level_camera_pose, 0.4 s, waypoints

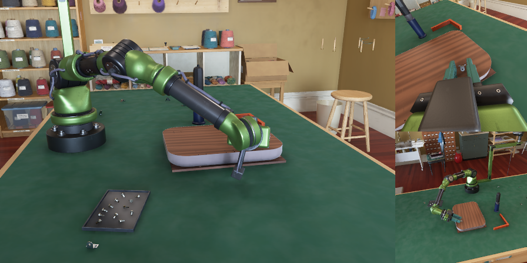R 139 313 883, 22 37 90, 97 0 -24, 27. Camera 375, 0 32 95, 100 1 0
R535578471522537590597500476027

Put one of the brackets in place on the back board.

R535580471522537590597500476027
